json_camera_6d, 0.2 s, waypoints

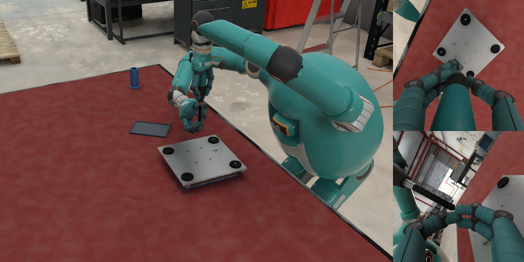R 16 -23 1517, 40 48 -78, -53 81 23, 0, tips 0 -4 129, 12 4 130, -12 4 130. L 15 -125 1451, -2 84 54, -48 47 -74, 22, tips 0 19 145, 12 -18 146, -12 -21 146. Base. Camera 913, 2 -86 -52
{"right": {"position": [0.016, -0.023, 1.517], "rotation": [-0.747, -0.326, -0.580, -0.534, 0.814, 0.231], "gripper": 0.000, "thumb": [0.000, -0.004, 0.129], "index": [0.012, 0.004, 0.130], "middle": [-0.012, 0.004, 0.130]}, "left": {"position": [0.015, -0.125, 1.451], "rotation": [0.879, 0.275, -0.390, -0.477, 0.468, -0.744], "gripper": 0.022, "thumb": [0.000, 0.019, 0.145], "index": [0.012, -0.018, 0.146], "middle": [-0.012, -0.021, 0.146]}, "base": [0.000, 0.000, 0.000]}

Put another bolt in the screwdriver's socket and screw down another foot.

{"right": {"position": [0.016, -0.022, 1.518], "rotation": [-0.747, -0.326, -0.579, -0.534, 0.813, 0.231], "gripper": 0.000, "thumb": [0.000, 0.000, 0.126], "index": [0.012, 0.000, 0.128], "middle": [-0.012, 0.000, 0.128]}, "left": {"position": [0.015, -0.127, 1.451], "rotation": [0.877, 0.277, -0.392, -0.480, 0.470, -0.741], "gripper": 0.008, "thumb": [0.000, -0.013, 0.128], "index": [0.012, 0.006, 0.135], "middle": [-0.012, 0.008, 0.133]}, "base": [0.000, 0.000, 0.000]}
